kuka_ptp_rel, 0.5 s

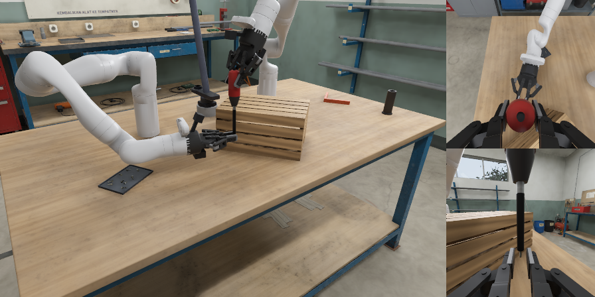R joints -60 84 -41 111 -49 50 162, 475 -221 107, 26 96 0, 96 -26 0, 19. L joints 28 40 -28 64 -4 57 -135, 480 -201 298, 0 -52 -86, -100 0 0, 37. Camera 1245 -787 534, -73 52 -44, 58 82 0

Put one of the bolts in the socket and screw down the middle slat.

R: PTP_REL {A1 -1.52, A2 -1.85, A3 1.50, A4 -0.60, A5 1.87, A6 2.38, A7 -2.13}
L: PTP_REL {A1 -0.10, A2 -0.60, A3 0.08, A4 -1.48, A5 -0.20, A6 2.03, A7 -0.14}
L: GRIP(27.1)
